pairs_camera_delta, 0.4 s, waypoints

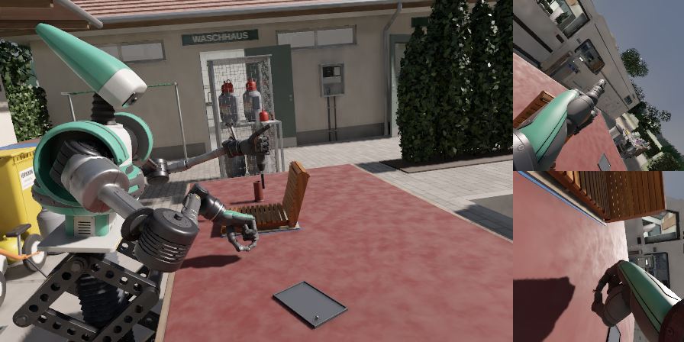R -17 231 1015, 41 88 -23, 78 -21 58, 0, tips 17 39 106, 19 51 108, 7 45 63, -10 43 57, -22 42 52. L 15 -100 1258, 12 14 -98, -98 20 -9, 0, tips 67 -94 79, 22 -45 79, 5 -41 77, -11 -37 75, -29 -44 76. Base. Camera 481, -9 -97 -22

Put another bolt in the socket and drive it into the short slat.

R: position x=-6 y=-24 z=+3 rotation rx=+9.3 ry=-4.5 rz=+16.7 thumb thumb_x=+2 thumb_y=+18 thumb_z=-12 index index_x=+4 index_y=-17 index_z=-13 middle middle_x=+0 middle_y=+0 middle_z=-1 ring ring_x=+0 ring_y=+0 ring_z=-1 little little_x=+1 little_y=+0 little_z=+0 | L: position x=-43 y=+9 z=-43 rotation rx=-5.1 ry=+7.3 rz=-5.4 thumb thumb_x=-2 thumb_y=-1 thumb_z=+0 index index_x=+0 index_y=-1 index_z=-4 middle middle_x=+0 middle_y=-1 middle_z=-4 ring ring_x=+0 ring_y=+0 ring_z=-4 little little_x=+0 little_y=+0 little_z=-1 | base forward=+0 left=+0 turn_left=+0.0
